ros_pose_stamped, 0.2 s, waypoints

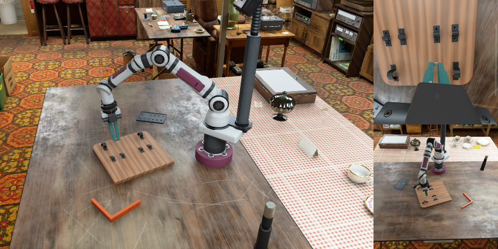R 212 -392 76, -1 14 -99, 80 -59 -9, 8. Camera 1142 506 932, -74 -42 -52, -51 86 3
pose: {position: {x: 0.2117, y: -0.3922, z: 0.0760}, orientation: {x: -0.891, y: -0.449, z: -0.030, w: 0.066}}
gripper: {position: 0.0082}

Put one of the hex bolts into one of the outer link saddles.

pose: {position: {x: 0.2599, y: -0.3756, z: 0.0726}, orientation: {x: -0.860, y: -0.496, z: -0.110, w: 0.049}}
gripper: {position: 0.0003}
